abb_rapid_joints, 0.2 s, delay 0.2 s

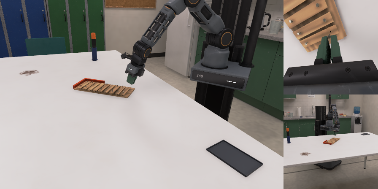R joints 37 43 99 -33 30 82, 438 -351 64, -1 -34 -94, -100 3 0, 6. Torso joints 480. Base. Camera 1357 215 469, -80 -43 -41, -49 87 3
MoveAbsJ [37.1,43.5,99.0,-33.1,29.9,82.3], vmax, fine, tool0;
g_MoveTo 6.0;
Set_torso [479.9];
Set_base [0.0,0.0,0.0];

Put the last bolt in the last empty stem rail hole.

MoveAbsJ [37.1,43.9,98.9,-33.5,29.6,82.6], vmax, fine, tool0;
g_MoveTo 0.0;
